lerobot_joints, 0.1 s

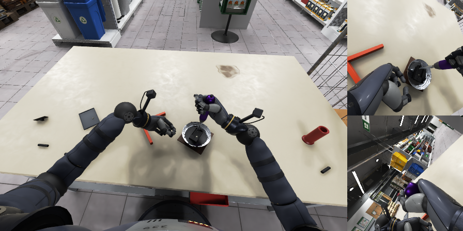R joints 4 24 -18 111 108 -32 18, 476 -34 977, -9 98 17, 100 8 6, 0, tips 35 61 105, 20 35 72, 5 35 71, -9 32 64, -22 31 61. L joints 21 30 -35 112 60 -74 76, 428 17 832, -39 -79 -46, -79 3 62, 4, tips 18 -33 106, 18 -61 108, 7 -43 74, -10 -40 66, -21 -39 59. Torso joints 656. Base. Camera 125 5 1359, 60 4 -80, 7 -100 0
{"right_j1.pos": 4.3, "right_j2.pos": 23.8, "right_j3.pos": -18.1, "right_j4.pos": 111.0, "right_j5.pos": 108.1, "right_j6.pos": -31.9, "right_j7.pos": 17.6, "right_grip.pos": 0, "right_thumb_x.pos": 35.2, "right_thumb_y.pos": 60.8, "right_thumb_z.pos": 104.7, "right_index_x.pos": 19.7, "right_index_y.pos": 35.4, "right_index_z.pos": 71.8, "right_middle_x.pos": 5.5, "right_middle_y.pos": 34.8, "right_middle_z.pos": 71.0, "right_ring_x.pos": -9.0, "right_ring_y.pos": 32.1, "right_ring_z.pos": 63.8, "right_little_x.pos": -21.7, "right_little_y.pos": 31.2, "right_little_z.pos": 60.8, "left_j1.pos": 20.8, "left_j2.pos": 29.5, "left_j3.pos": -34.6, "left_j4.pos": 112.2, "left_j5.pos": 60.5, "left_j6.pos": -73.7, "left_j7.pos": 76.1, "left_grip.pos": 4, "left_thumb_x.pos": 17.8, "left_thumb_y.pos": -33.3, "left_thumb_z.pos": 106.5, "left_index_x.pos": 18.3, "left_index_y.pos": -60.7, "left_index_z.pos": 108.0, "left_middle_x.pos": 6.6, "left_middle_y.pos": -43.2, "left_middle_z.pos": 73.9, "left_ring_x.pos": -9.8, "left_ring_y.pos": -40.0, "left_ring_z.pos": 65.6, "left_little_x.pos": -21.5, "left_little_y.pos": -39.4, "left_little_z.pos": 59.2, "t1.pos": 655.7, "forward.pos": 0.0, "left.pos": 0.0, "turn_left.pos": 0.0}

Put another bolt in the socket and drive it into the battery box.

{"right_j1.pos": 3.7, "right_j2.pos": 23.4, "right_j3.pos": -16.4, "right_j4.pos": 110.8, "right_j5.pos": 110.3, "right_j6.pos": -33.2, "right_j7.pos": 16.5, "right_grip.pos": 0, "right_thumb_x.pos": 33.7, "right_thumb_y.pos": 72.0, "right_thumb_z.pos": 97.1, "right_index_x.pos": 21.3, "right_index_y.pos": 44.4, "right_index_z.pos": 53.9, "right_middle_x.pos": 6.3, "right_middle_y.pos": 41.9, "right_middle_z.pos": 53.0, "right_ring_x.pos": -9.5, "right_ring_y.pos": 43.0, "right_ring_z.pos": 53.7, "right_little_x.pos": -22.9, "right_little_y.pos": 42.0, "right_little_z.pos": 50.5, "left_j1.pos": 20.7, "left_j2.pos": 29.6, "left_j3.pos": -34.6, "left_j4.pos": 112.3, "left_j5.pos": 60.5, "left_j6.pos": -73.6, "left_j7.pos": 76.1, "left_grip.pos": 3, "left_thumb_x.pos": 17.8, "left_thumb_y.pos": -33.8, "left_thumb_z.pos": 106.8, "left_index_x.pos": 18.3, "left_index_y.pos": -60.0, "left_index_z.pos": 108.2, "left_middle_x.pos": 6.6, "left_middle_y.pos": -43.5, "left_middle_z.pos": 73.2, "left_ring_x.pos": -9.8, "left_ring_y.pos": -40.4, "left_ring_z.pos": 64.8, "left_little_x.pos": -21.4, "left_little_y.pos": -39.5, "left_little_z.pos": 59.2, "t1.pos": 655.9, "forward.pos": 0.0, "left.pos": 0.0, "turn_left.pos": 0.0}
